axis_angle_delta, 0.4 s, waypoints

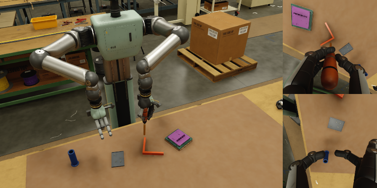R 507 -244 277, -2 1 -100, 99 13 -2, 22, tips 0 -20 129, 23 101 131, 0 19 131, -23 101 131. L 543 13 290, 2 -3 -100, 53 -85 4, 22, tips 0 22 145, 23 4 141, 0 -18 146, -23 -11 147. Base. Camera 1504 -299 1190, -77 24 -59, 33 94 -5

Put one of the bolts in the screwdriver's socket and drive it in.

right position: 0.0 -0.7 -0.2; rotation: 1.00 -0.05 -0.01 0.6; gripper: 2.2; thumb: 0.0 0.0 0.0; index: 0.0 0.2 -0.2; middle: 0.0 0.0 0.0; ring: 0.0 0.2 -0.2
left position: 0.0 -0.7 0.1; rotation: 0.99 0.10 -0.04 0.5; gripper: 0.7; thumb: 0.0 -2.0 -0.8; index: 0.0 0.0 0.0; middle: 0.0 1.7 -0.7; ring: 0.0 1.7 -0.8
base: -0.1 0.4 0.8
